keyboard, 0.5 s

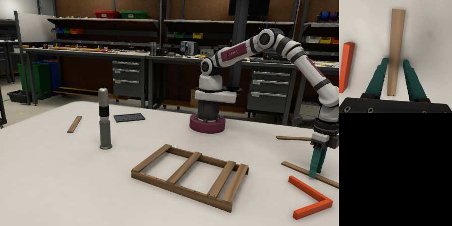R 485 409 701, 0 100 0, 78 0 63, 34. Camera 428, 1 31 95, 100 -3 0

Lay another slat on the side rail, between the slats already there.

> f5 s4 z9
